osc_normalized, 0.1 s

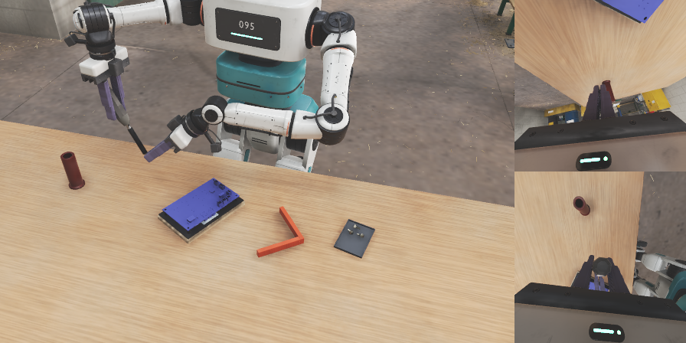R 469 -247 250, 0 0 -100, -100 2 0, 30. L 467 -156 124, 23 -72 -65, 97 21 12, 4. Base. Camera 1254 525 893, -71 -31 -64, -41 91 1

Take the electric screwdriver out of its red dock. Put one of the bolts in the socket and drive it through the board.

[-0.005, 0.000, 0.001, 0.004, 0.051, -0.098, 0.99, -0.003, 0.000, -0.002, 0.000, 0.000, 0.000, 1.00, 0.000, 0.000, 0.000]
